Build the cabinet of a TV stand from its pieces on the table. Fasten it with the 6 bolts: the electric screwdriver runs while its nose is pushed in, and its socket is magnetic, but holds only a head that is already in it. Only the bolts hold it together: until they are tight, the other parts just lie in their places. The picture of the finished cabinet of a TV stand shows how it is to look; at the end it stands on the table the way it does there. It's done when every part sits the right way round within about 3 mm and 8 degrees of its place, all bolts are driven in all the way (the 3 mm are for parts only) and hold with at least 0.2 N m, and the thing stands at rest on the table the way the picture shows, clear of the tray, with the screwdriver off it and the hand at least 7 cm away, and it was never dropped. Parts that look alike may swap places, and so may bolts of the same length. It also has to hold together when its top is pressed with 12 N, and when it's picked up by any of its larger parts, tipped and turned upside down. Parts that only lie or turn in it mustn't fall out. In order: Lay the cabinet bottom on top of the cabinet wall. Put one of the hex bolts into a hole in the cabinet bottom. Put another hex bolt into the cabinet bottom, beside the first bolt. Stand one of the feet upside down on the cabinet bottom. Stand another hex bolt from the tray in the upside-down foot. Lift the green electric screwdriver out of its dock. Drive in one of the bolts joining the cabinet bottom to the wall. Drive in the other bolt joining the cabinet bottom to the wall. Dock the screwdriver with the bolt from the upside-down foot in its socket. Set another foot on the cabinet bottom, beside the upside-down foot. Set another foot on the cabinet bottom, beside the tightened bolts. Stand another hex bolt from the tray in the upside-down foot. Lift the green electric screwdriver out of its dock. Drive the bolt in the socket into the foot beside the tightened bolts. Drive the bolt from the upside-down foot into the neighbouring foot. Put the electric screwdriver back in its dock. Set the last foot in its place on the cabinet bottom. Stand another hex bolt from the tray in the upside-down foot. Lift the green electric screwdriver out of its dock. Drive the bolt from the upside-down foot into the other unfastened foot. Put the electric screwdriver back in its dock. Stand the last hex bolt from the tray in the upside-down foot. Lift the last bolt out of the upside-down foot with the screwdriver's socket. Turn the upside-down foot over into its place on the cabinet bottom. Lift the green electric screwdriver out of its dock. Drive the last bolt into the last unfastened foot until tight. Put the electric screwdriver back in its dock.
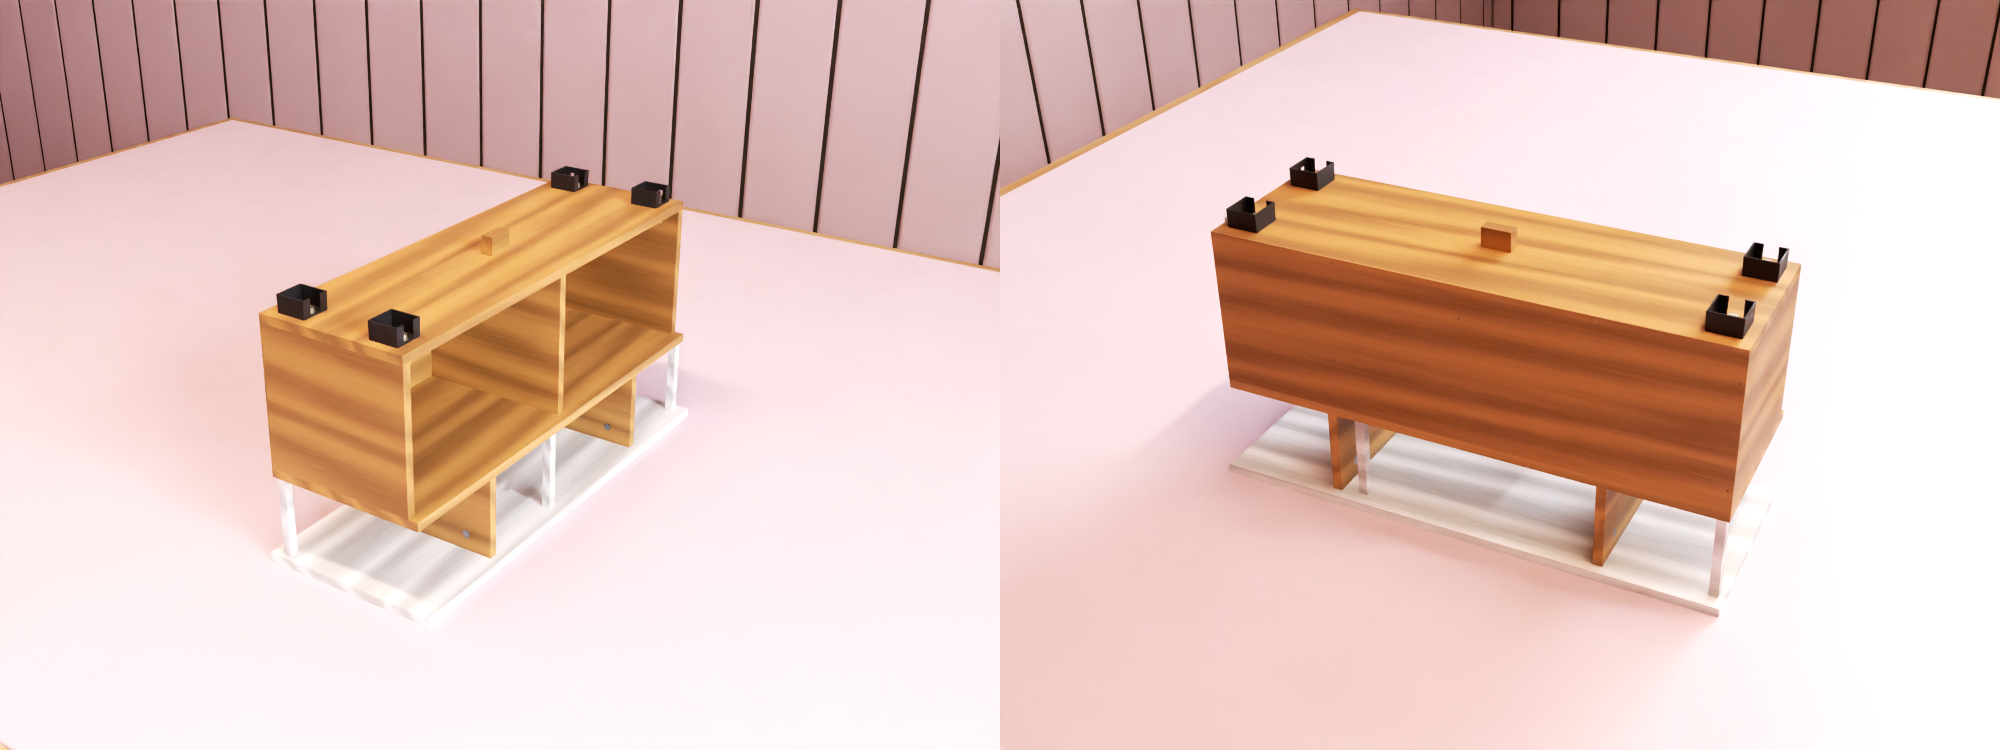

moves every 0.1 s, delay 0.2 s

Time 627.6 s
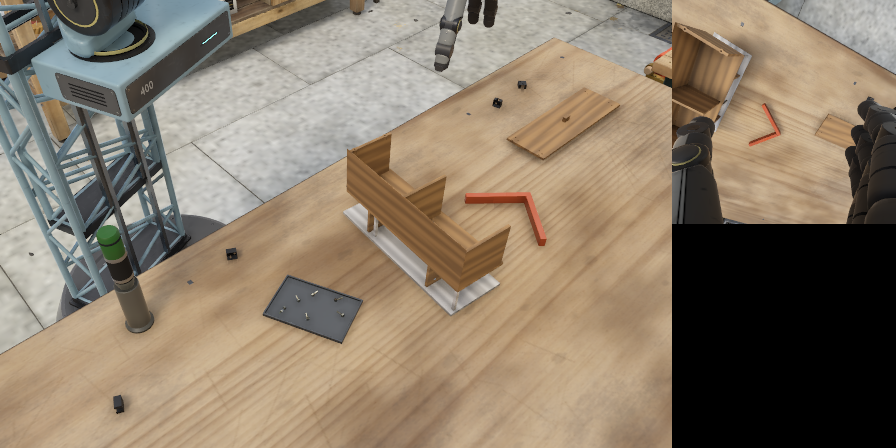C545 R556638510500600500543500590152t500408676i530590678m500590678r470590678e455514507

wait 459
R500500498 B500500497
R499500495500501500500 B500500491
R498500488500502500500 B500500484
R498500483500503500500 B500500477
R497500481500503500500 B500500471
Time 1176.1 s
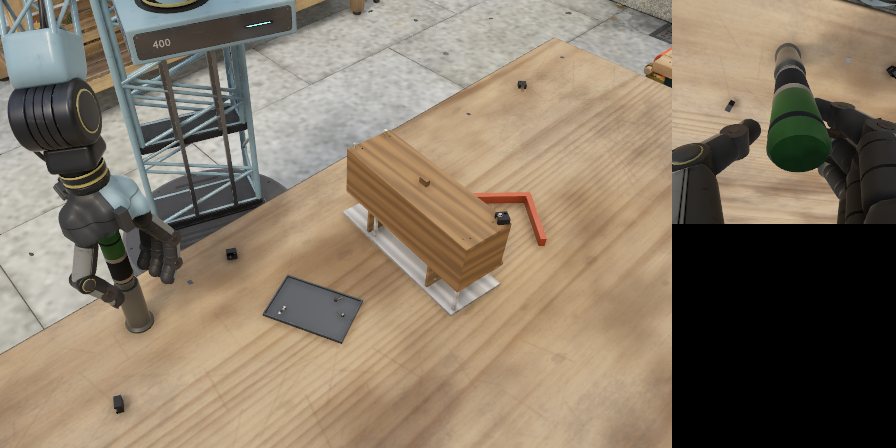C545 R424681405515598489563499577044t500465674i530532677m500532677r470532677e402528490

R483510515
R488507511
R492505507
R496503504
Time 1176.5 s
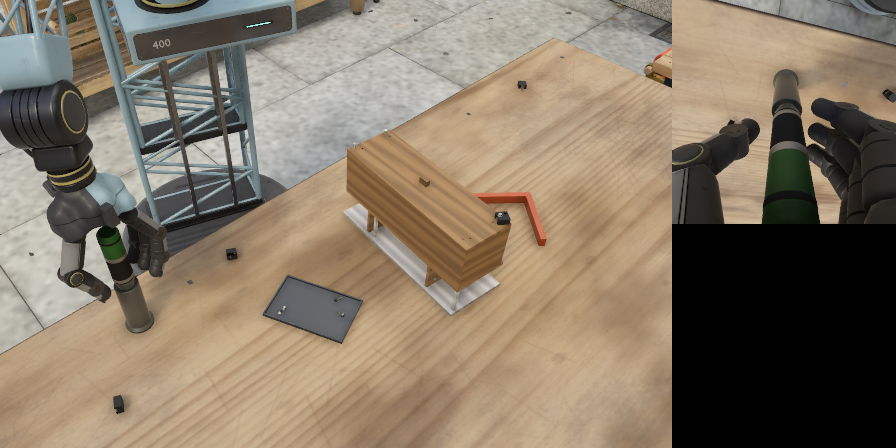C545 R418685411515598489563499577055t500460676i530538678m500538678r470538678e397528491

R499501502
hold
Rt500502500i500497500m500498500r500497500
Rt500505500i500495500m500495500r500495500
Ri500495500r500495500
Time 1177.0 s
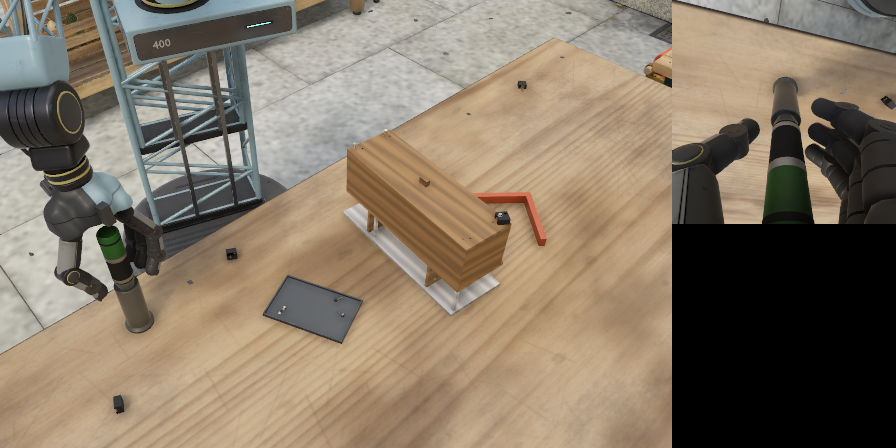C545 R416686412515598489563499577055t500460676i530538678m500538678r470538678e396528491

Rt500505500i500495500m500495500r500495500
Rt500505500i500495500m500495500r500495500
Rt500505500i500495500m500495500r500495500
Rt500505500i500495500m500495500r500495500
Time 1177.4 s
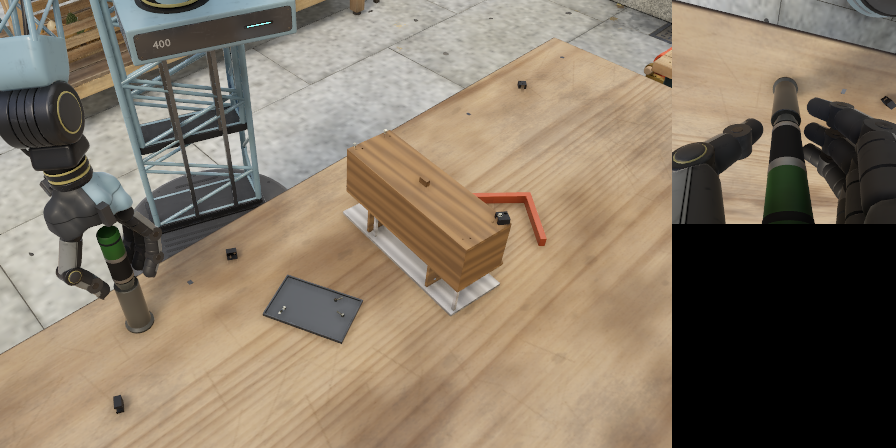C545 R416686412515598489563499577045t500464676i530533678m500533678r470533678e396528491

Rt500505500i500495500m500495500r500495500
Rt500505500i500495500m500495500r500495500
Rt500505500i500495500m500501500r500495500
Rt500505500i500495500m500501500r500495500
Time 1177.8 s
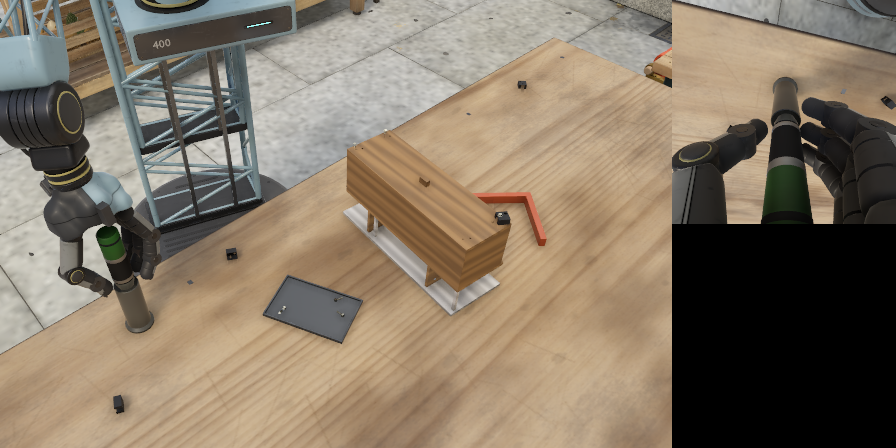C545 R416686412515598489563499577035t500470676i530527678m500528678r470527678e396528491

Rt500505500i500495500r500495500
Rt500505500i500495500r500495500
Rt500499500i500495500r500495500
Rt500499500i500495500r500495500
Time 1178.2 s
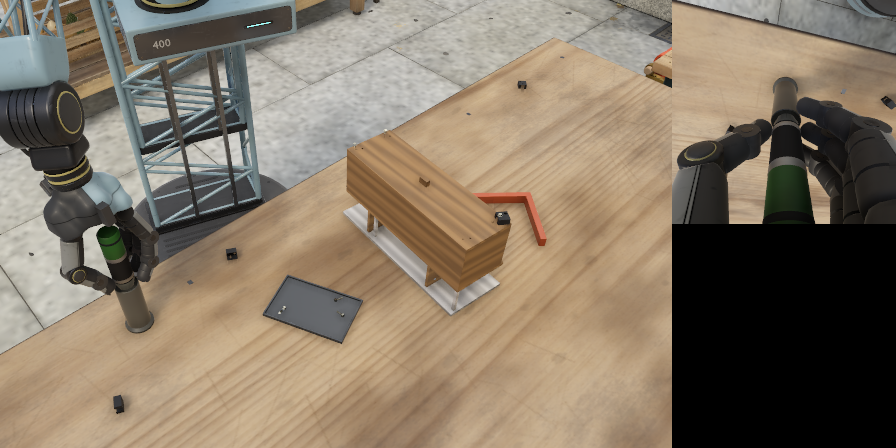C545 R416686412515598489563499577031t500475676i530521678m500529678r470521678e396528491

Ri500495500r500495500
Ri500495500r500494500
Ri500495500r500494500
Ri500495500r500494500
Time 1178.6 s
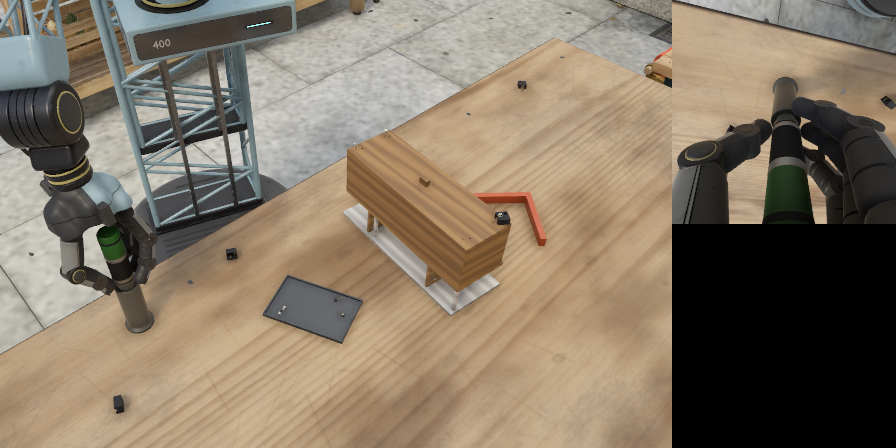C545 R416686412515598489563499577032t500474676i530515678m500529678r470515678e396528491

Ri500495500r500494500
Ri500495500
Rt500505499i500498499m500497500r500498499
Rt500512496i500496497m500493498r500496497
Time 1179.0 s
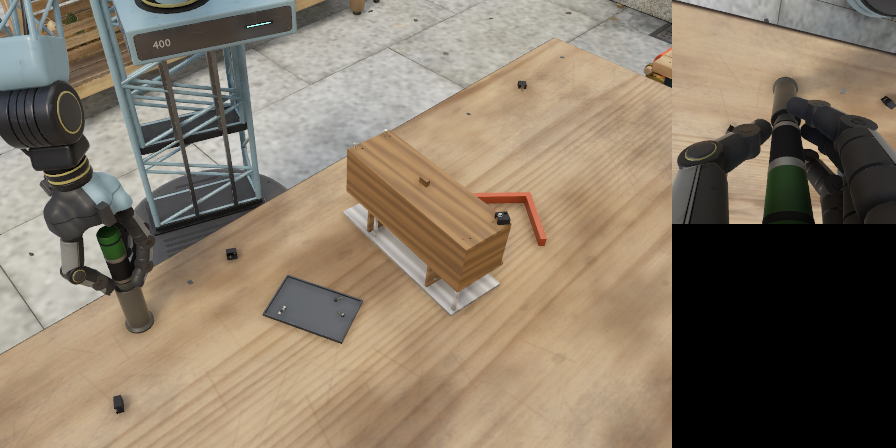C545 R416686412515598489563499577032t500474676i530509678m500529678r470508678e396528491

Rt500519493i500493496m500490497r500493496
Rt500518493m500490497
Ri500495498m500487496r500494498
Rt500515494i500497499m500485496r500497499
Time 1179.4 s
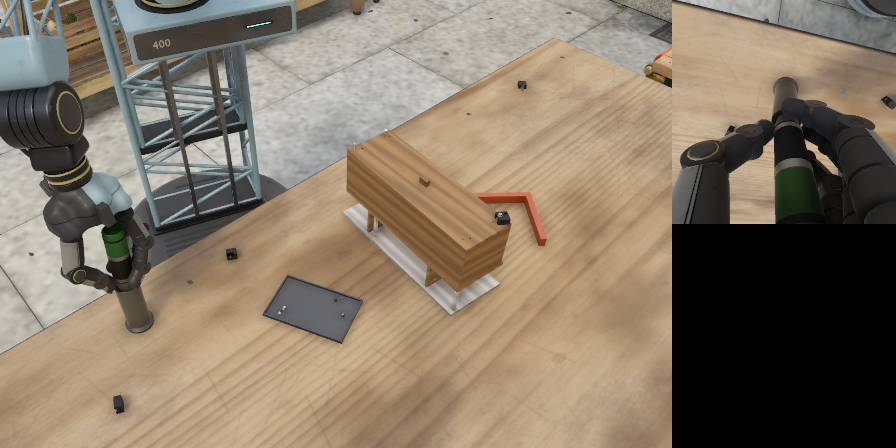C545 R416686411515598489563499577027t500479675i530503675m500530678r470503675e396528491

Rm500484496r500499500
Rt500516494
Ri500499500
R501499501
R501497501
R501495501
R501492501i500499500m500483495
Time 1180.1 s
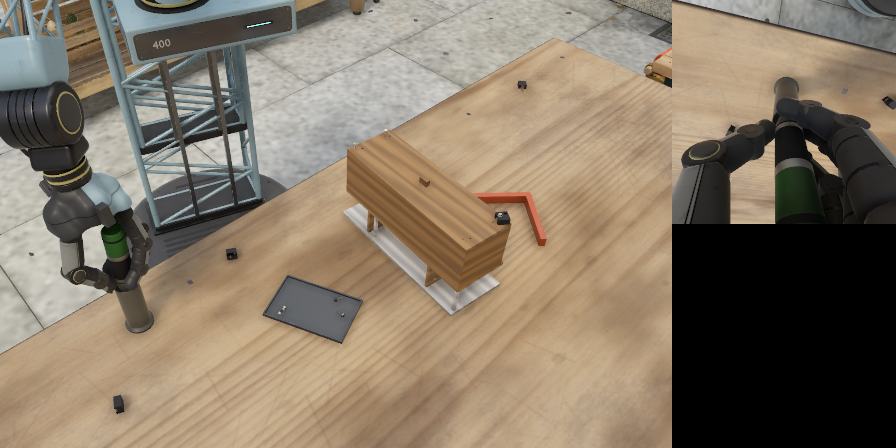C545 R416686411515598489563499577027t500479675i530500674m500530678r470500675e397528491

R500490501
Rm500482495
hold
R500499500
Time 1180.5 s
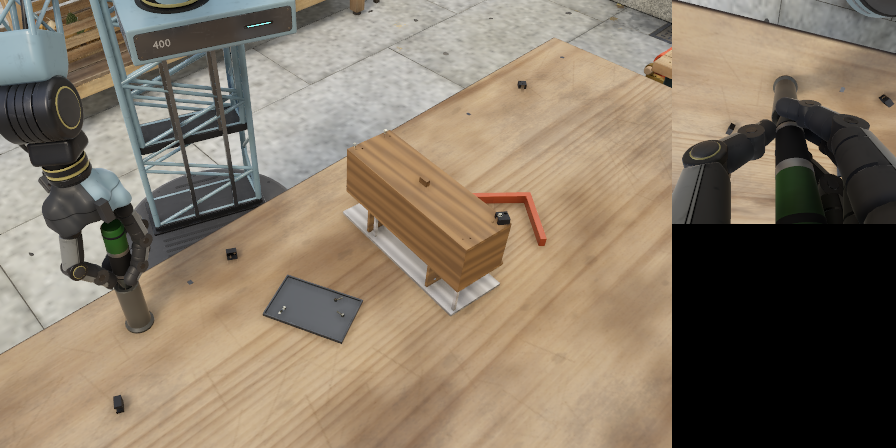C545 R416683412515598489563499577027t500480675i530500674m500530679r470501675e397527493

hold
Rr500500501
hold
hold
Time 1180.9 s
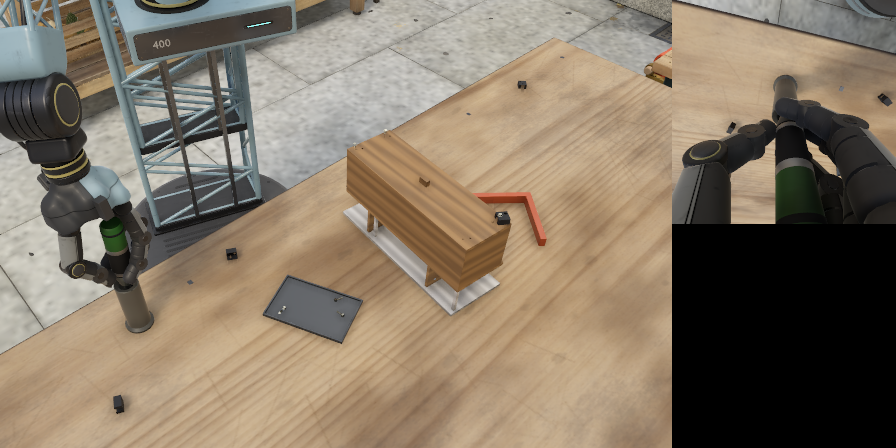C545 R416683412515598489563499577027t500480675i530499674m500530679r470501676e397526493

R500499500r500499500
Rm500481494
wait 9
R500493500
R500484500
R500470500
R499459500t500515494
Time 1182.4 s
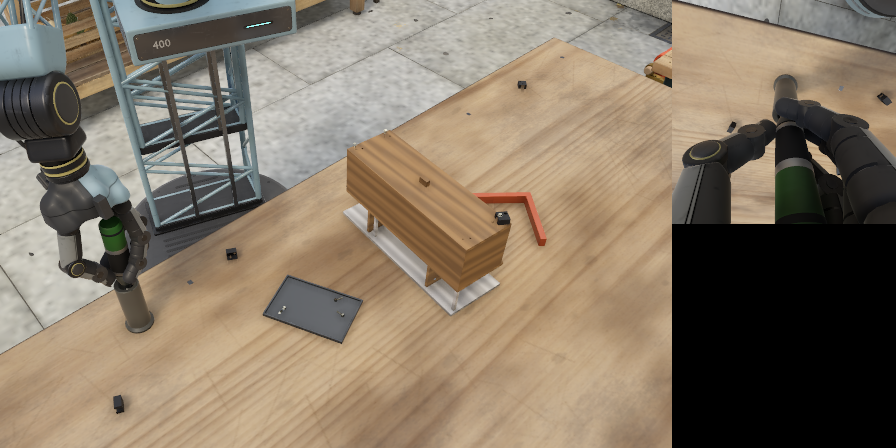C545 R416680411515598489563499577027t500480675i530499674m500530678r470501676e397525495

R500452501e508479527
R502451501
R511456506
R522464513501499500500
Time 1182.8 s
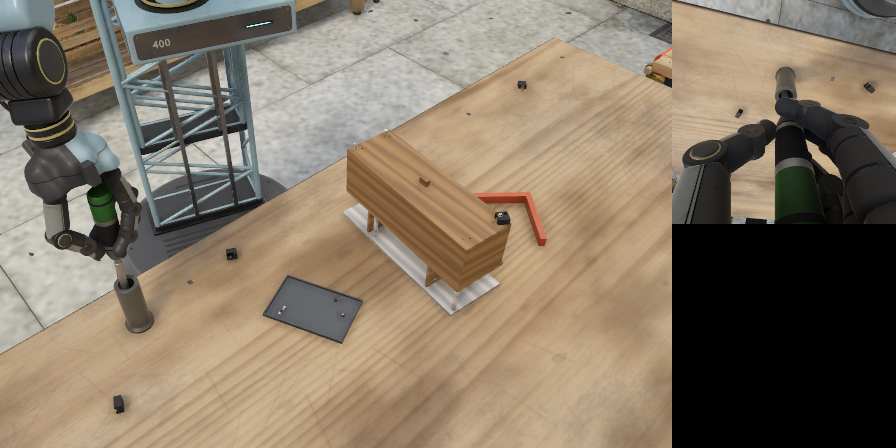C545 R417663412515598488563499577027t500480675i530499674m500530678r470501676e400517505

R533473521501498500500
R541479523501496500500
R544484526501495499500
R544487525501494499500m500480494
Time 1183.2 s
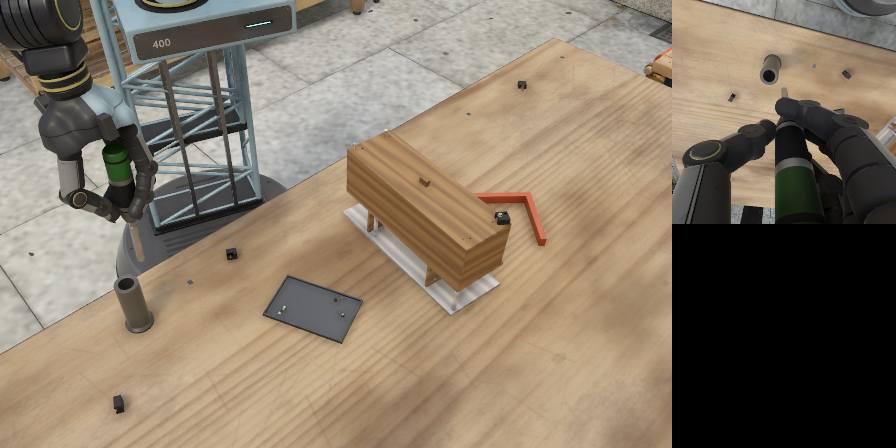C545 R429651419515598489561499579027t500480675i530499674m500530678r470501676e406510516

R545489526501494499500
R545490526501493500500
R545491527501493500500
R546492527501494499500
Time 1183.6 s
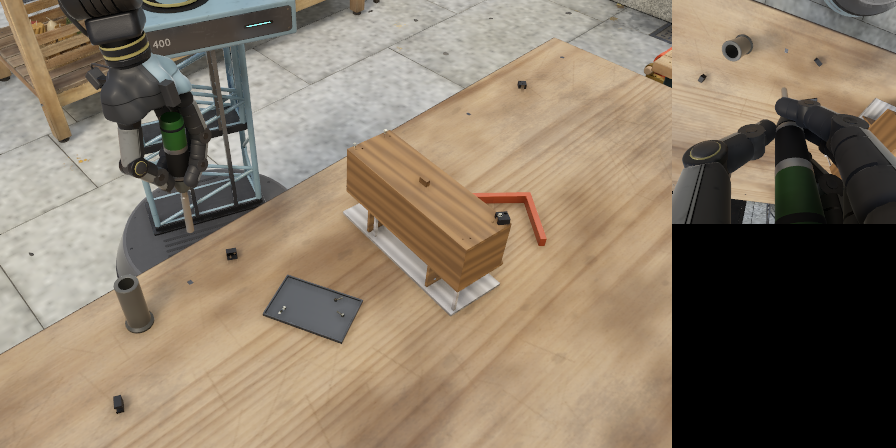C545 R445647428516598491555498583027t500480675i530499674m500530678r470501676e410507521

R545493527502494499500
R545493526502493499500
R544494525501493499500
R544495526501494499500
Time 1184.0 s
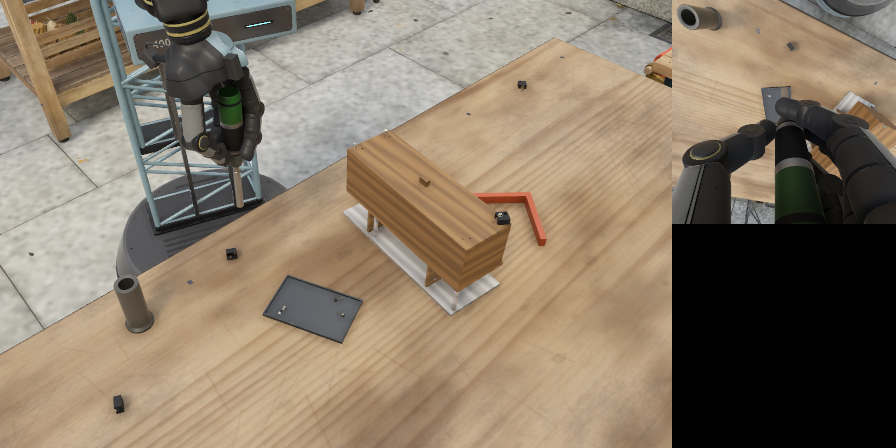C545 R466643440517598495546497589027t500480675i530499674m500530678r470501676e417505527

R544496528501494499500
R545495529501493499500
R544495528501493499500t500515495
R544494527501494499500
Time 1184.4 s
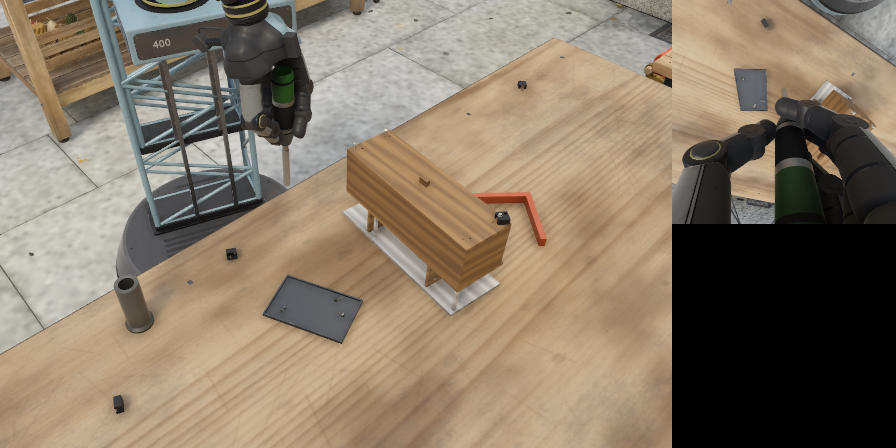C545 R484642451518598497538496592027t500480675i530499674m500530678r470501676e421504530

R545495527501494500500i500499500
R546494528501494500500t500515494r500499500
R545494527501495499500m500479494
R543495525501496499500i500499500m500479493r500498499
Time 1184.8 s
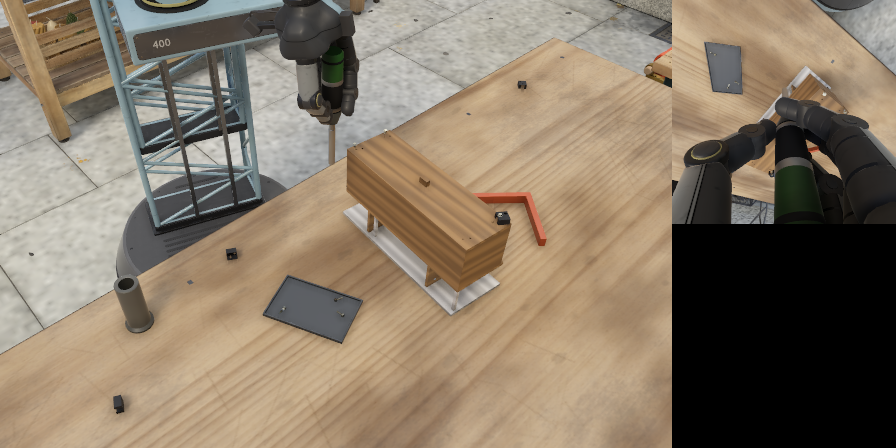C545 R503640462518598500530495595027t500480675i530499674m500530679r470501676e427504531

R536497521
R527500516m500478493
R515503509r500499500
R506506504
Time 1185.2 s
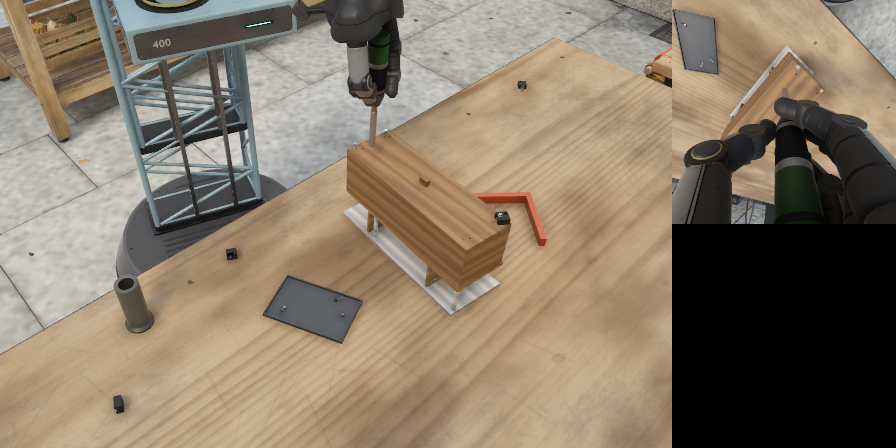C545 R518639471518598501526494596027t500480675i530498674m500530679r470500675e432505530

R501505500
R499502500t500516494
hold
hold
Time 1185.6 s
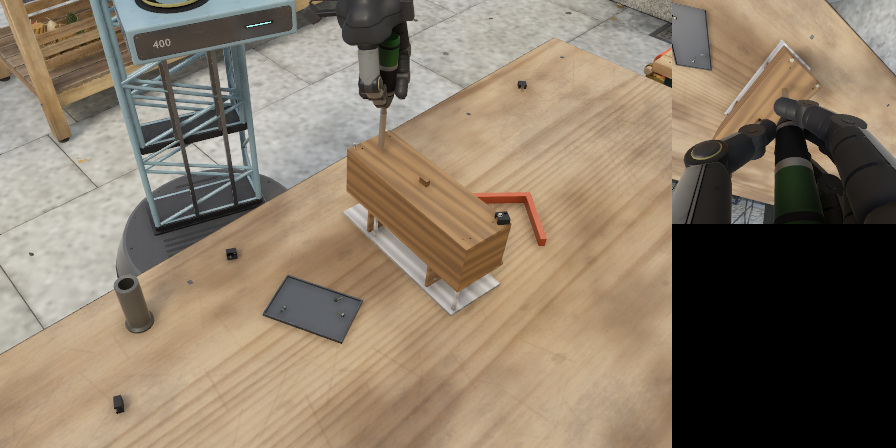C545 R520641472519598501526494596027t500480675i530498674m500530679r470500676e433506529

hold
hold
hold
hold
hold
Rt500515494
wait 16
Rr500500501
Rm500477492r500500501
Rr500499500
Rr500499499
hold
hold
hold
hold
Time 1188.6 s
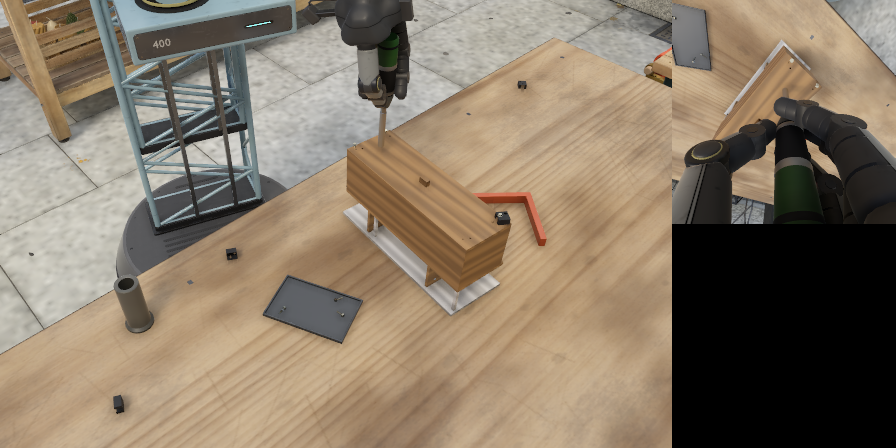C545 R520641472519598501526494596027t500480676i530498674m500530679r470500676e433506529

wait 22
Rr500501500
hold
hold
hold
Rr500499500
hold
hold
R499501500
R499504500
R500507500
R501509500
R500509500
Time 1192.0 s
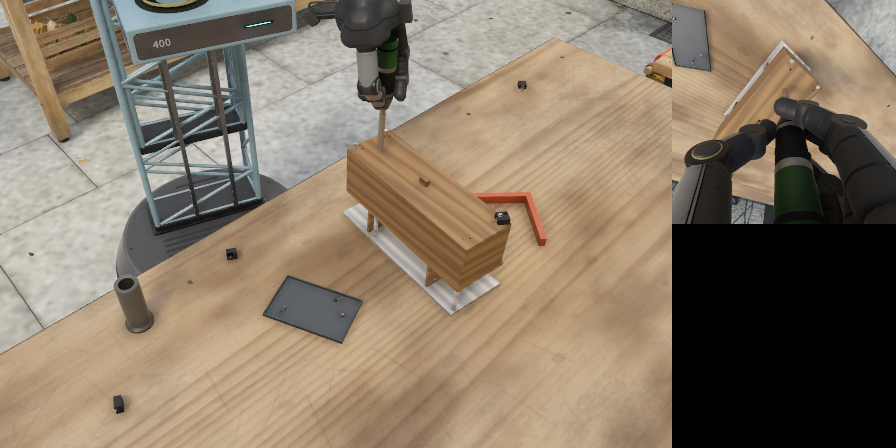C545 R520643472519598501526494596027t500480676i530498674m500530679r470500676e433506528

R500507500
R500503501
hold
R500499500
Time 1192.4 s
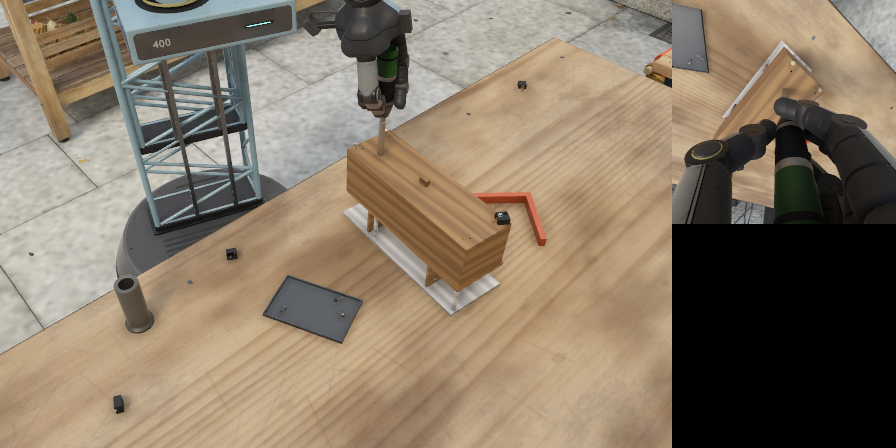C545 R520647472519598501527494596027t500480676i530498674m500530679r470500676e434507526

hold
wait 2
Rt500514495m500480493r500501500
Rt500509497i500502501m500484495r500503501
R499500500t500506498i500504502m500486497r500505502
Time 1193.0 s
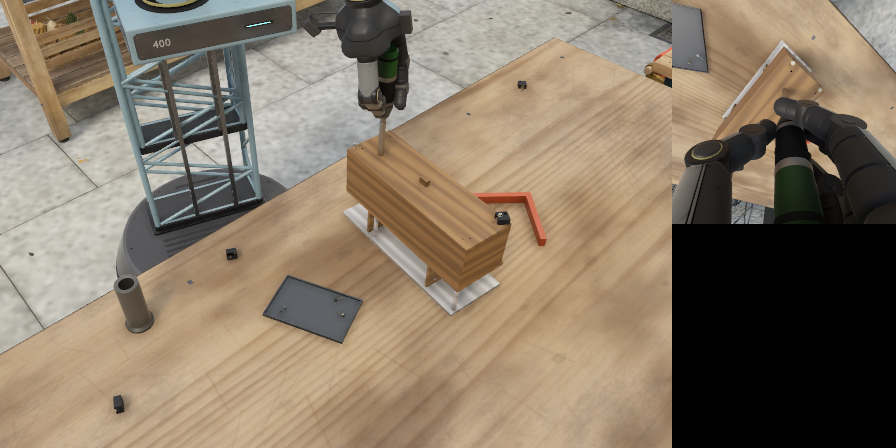C545 R520647472519598501526494596027t500480676i530498674m500530679r470500676e434507525

R499501501499500500500t500504498i500505502m500488497r500505502
R500503502498500500500t500503499i500505502m500490498r500504502
R501505502498500500500t500502499m500491498r500500499
R501506502498500500500t500502499i500503501r500499499
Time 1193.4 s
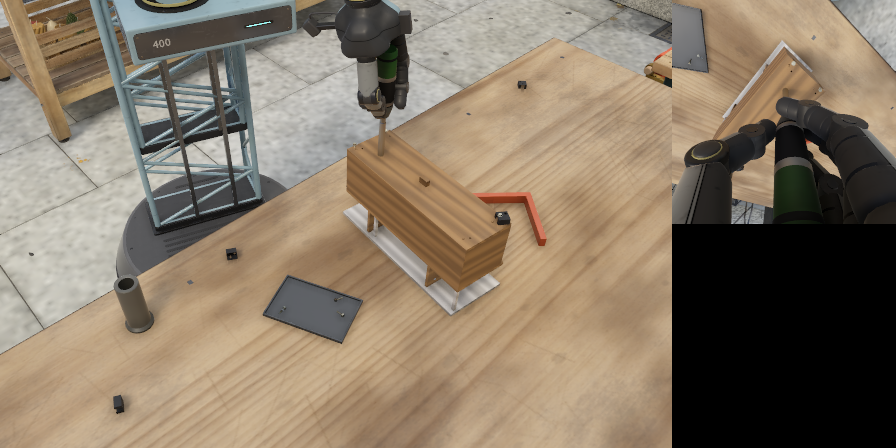C545 R520647472519598501527494596028t500480676i530501675m500531679r470504678e434507526

R500507502498500500500i500502501
R500507503497500501500t500502500i500502501m500493499
R500507502
R501505501t500502500
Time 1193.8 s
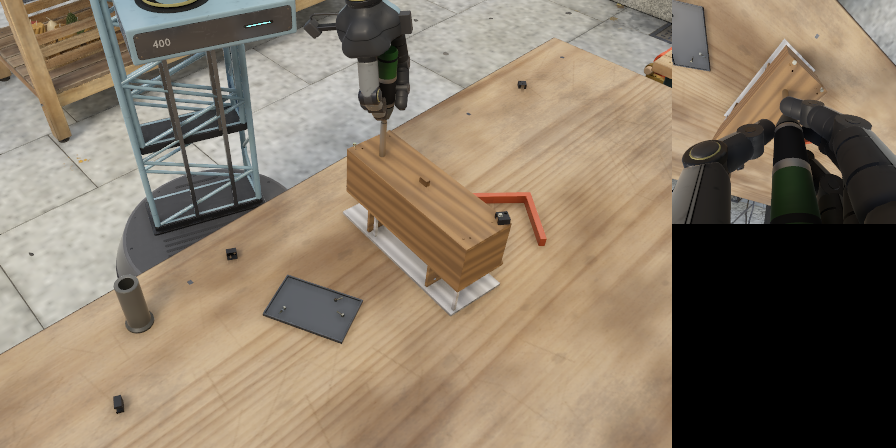C545 R520648473519598497526498596028t500478676i530505677m500529678r470504677e435507527

hold
hold
hold
hold
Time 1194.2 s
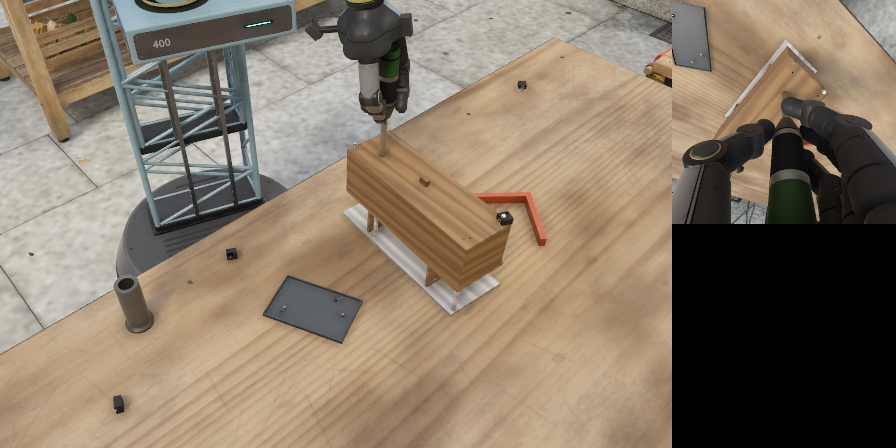C545 R521649473518598496526499596026t500478676i530505677m500527678r470504677e436507527

R499502499
hold
Rt500503499m500495499
Rt500508497i500498499m500492498r500497499
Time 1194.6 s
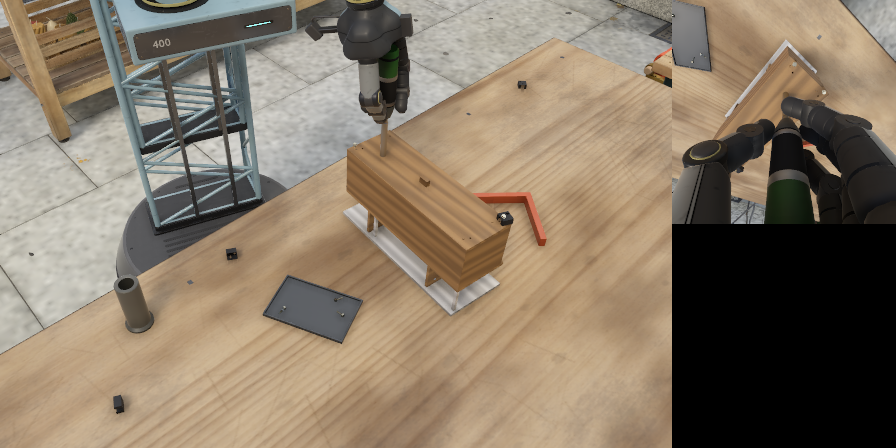C545 R521650473518598496526499596026t500478676i530505677m500527678r470504677e436507527

Rt500515494i500494497m500489497r500494497
Rt500519492i500492496m500486496r500492496
hold
Rm500484496r500494498
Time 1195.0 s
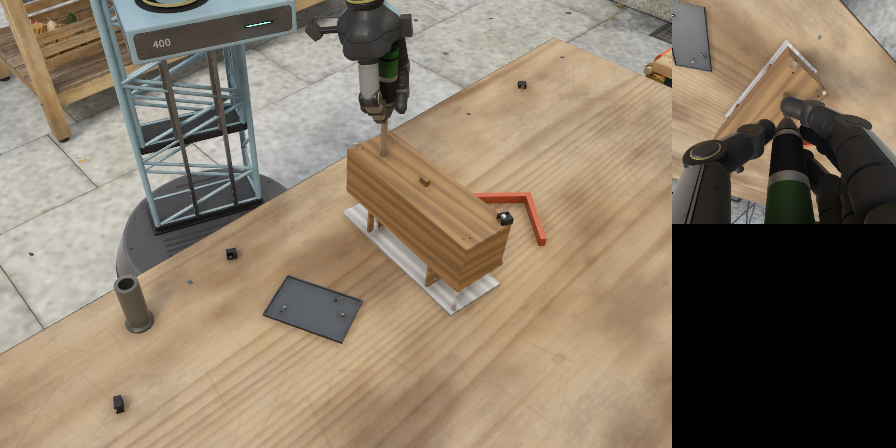C545 R521650473518598496526499596024t500480675i530502676m500527678r470502676e436507527

Ri500499500
hold
hold
hold
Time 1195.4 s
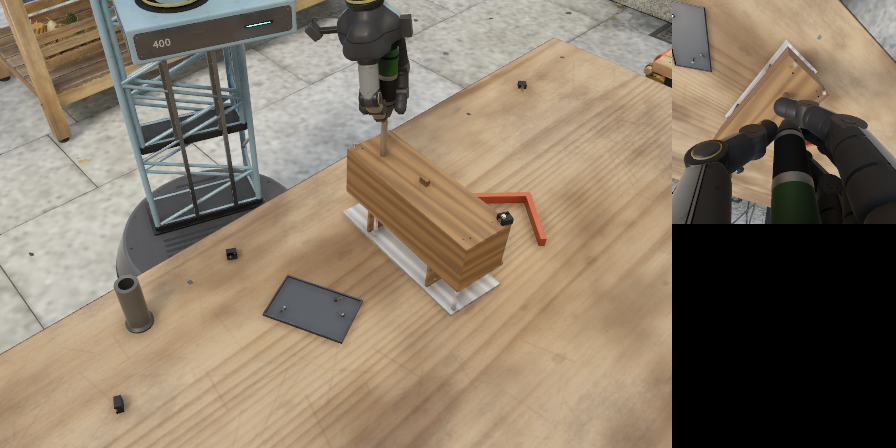C545 R521650473518598496526499596024t500481675i530498674m500528678r470501676e436507527

Rt500515494r500496498
Rm500483495
hold
hold
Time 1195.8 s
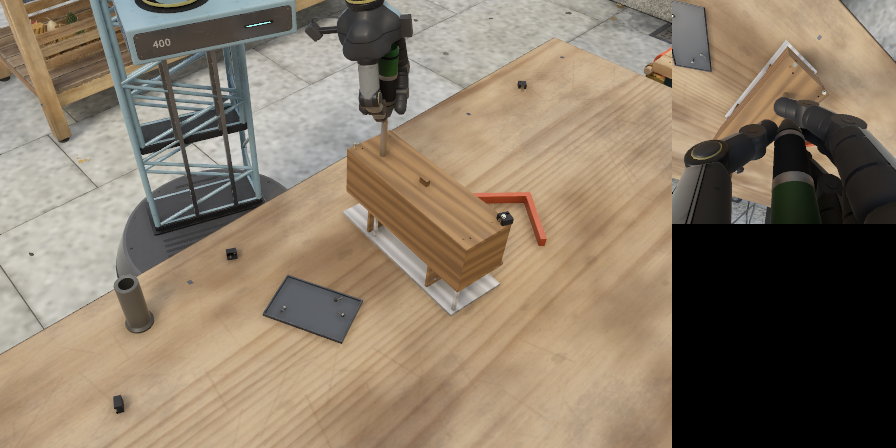C545 R521650473518598496526499596024t500481675i530498674m500528678r470501676e436507527

hold
hold
hold
hold
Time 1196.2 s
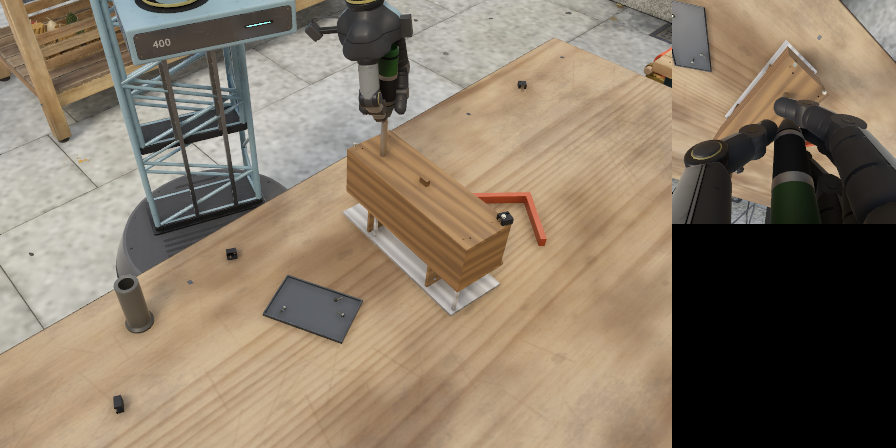C545 R521650473518598496526499596024t500481675i530498674m500528678r470501676e436507527

hold
hold
hold
hold
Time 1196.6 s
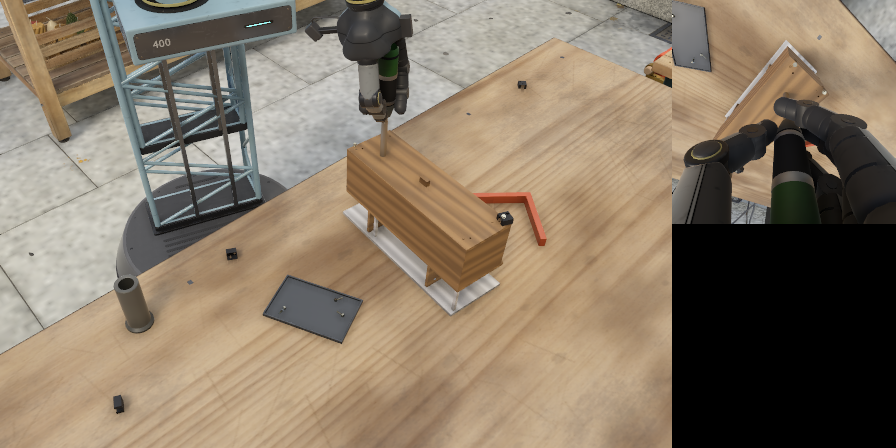C545 R521650473518598496526499596024t500481675i530498674m500528678r470501676e436507527

hold
hold
Rm500482495
hold
hold
hold
hold
hold
hold
Rr500497499
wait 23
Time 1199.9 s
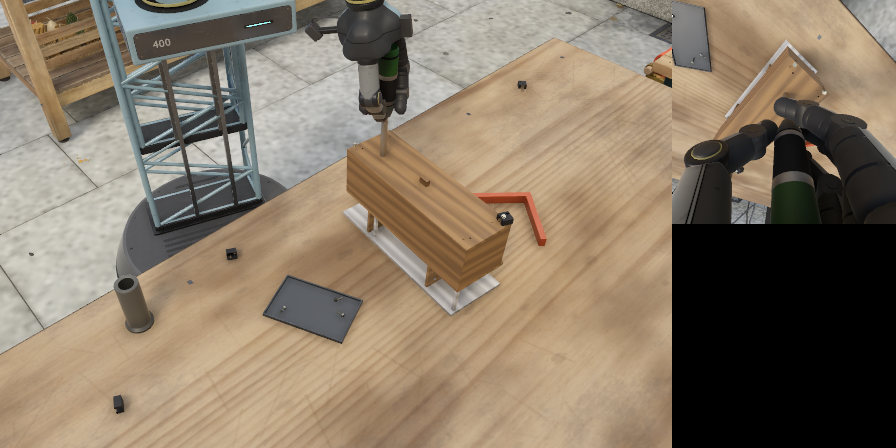C545 R521650473518598496526499596024t500481675i530498674m500528678r470501676e436507527

hold
hold
hold
hold
hold
hold
Rm500481494
hold
hold
hold
hold
hold
hold
hold
hold
hold
hold
Rt500514495
hold
hold
Rt500515494
hold
hold
hold
hold
hold
hold
hold
hold
hold
hold
hold
Rr500498499
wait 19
Rm500481494
hold
hold
hold
hold
hold
hold
hold
hold
hold
hold
hold
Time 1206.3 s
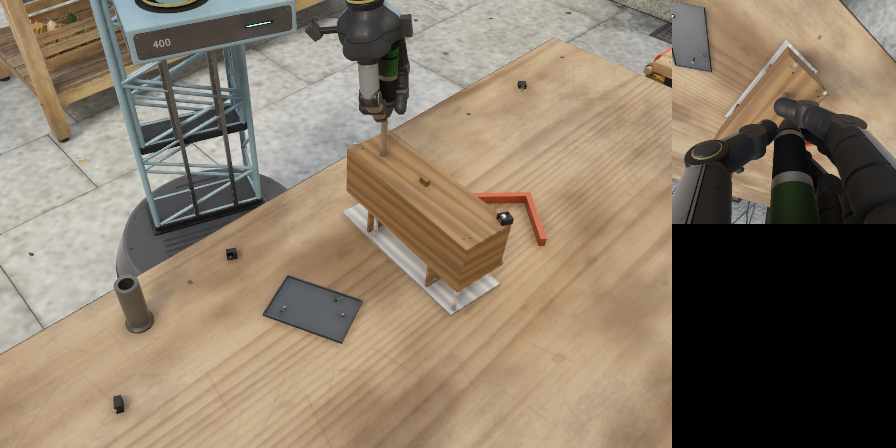C545 R520650473518598496526499596024t500481675i530498674m500528678r470501676e436507527

hold
hold
Rt500514495
hold
hold
hold
hold
hold
hold
hold
hold
hold
hold
hold
hold
Rm500480493
hold
hold
Rr500499500
hold
hold
Rr500498499
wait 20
Rr500499500
hold
hold
hold
hold
hold
Rr500498499
hold
hold
hold
hold
hold
hold
hold
hold
hold
hold
hold
hold
hold
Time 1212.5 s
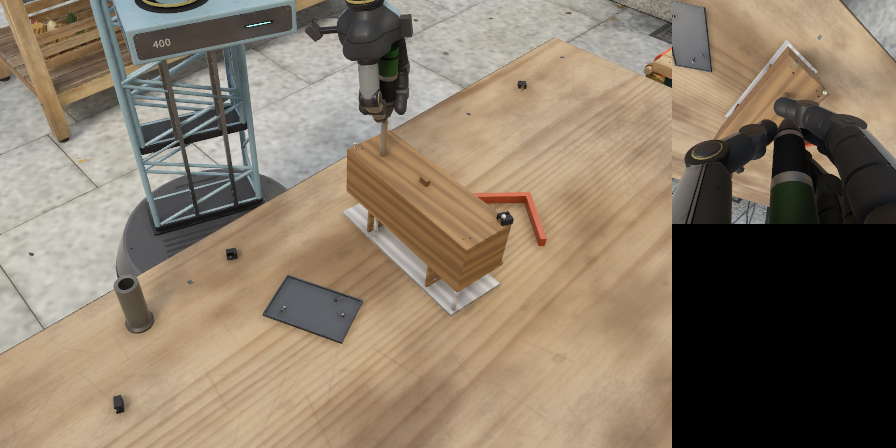C545 R521650473518598496526499596024t500481675i530498674m500528678r470501676e436507527

hold
R500498500
R500492500
R505488496
R513487489t500515494i500499500
R522491481500501500500e513507489
R530494474500503500500
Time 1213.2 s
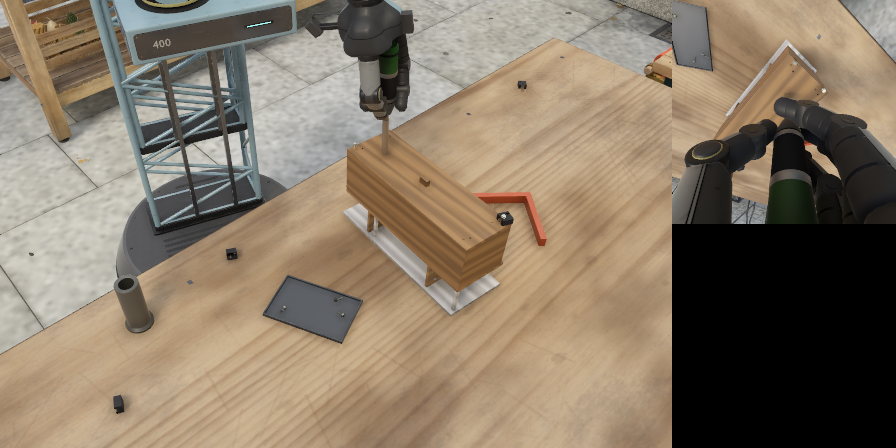C545 R522646472518598496526499596024t500481676i530498674m500528678r470501676e436507527

R535496472501504500500
R537496470501505500500
R538497469501506500500
R538497470500506499500
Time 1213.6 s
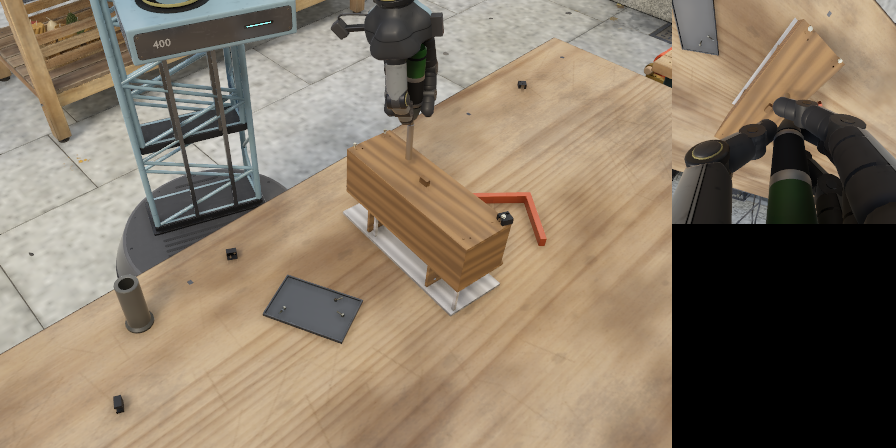C545 R532645463518598496530499596024t500481676i530497674m500528678r470501676e442511521

R538497471500505499500
R537497470500505500500
R538497469500505500500
R538497470500505499500
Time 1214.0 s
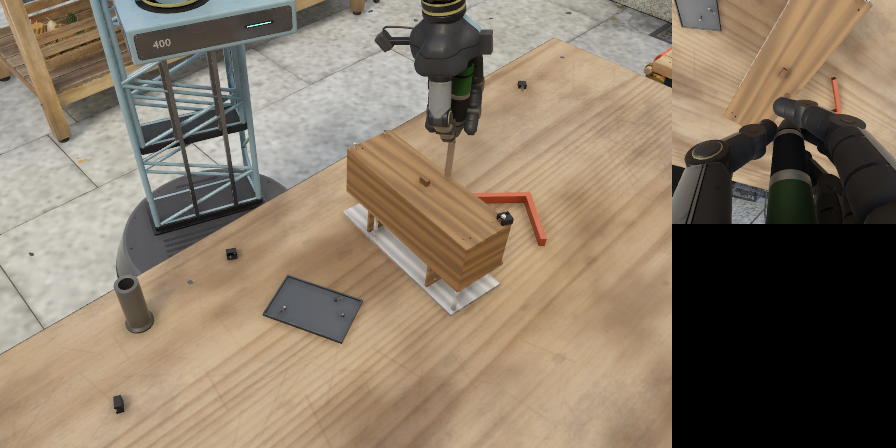C545 R550643449517598496538497593024t500481676i530497674m500528678r470501676e455522508

R536496471500505499500
R535496471500504499500
R529498476
R520501484499501499500
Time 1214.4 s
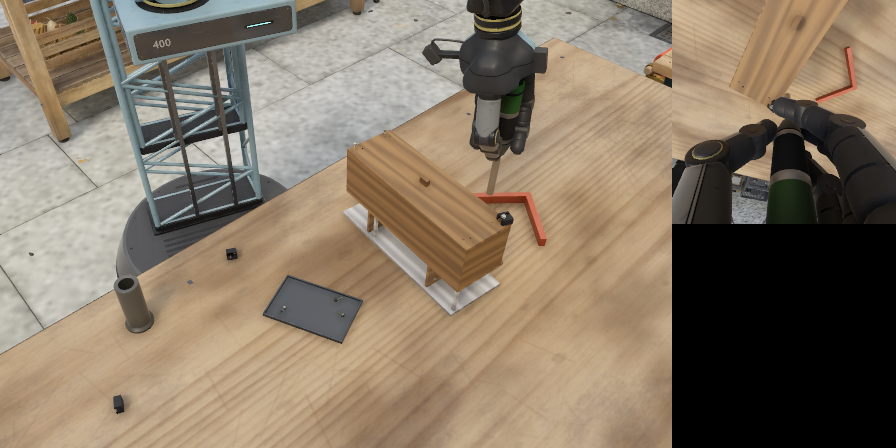C545 R563643438516599496543496590024t500481676i530497674m500528678r470501676e464530501

R510503492
R504504497
R500504498
hold
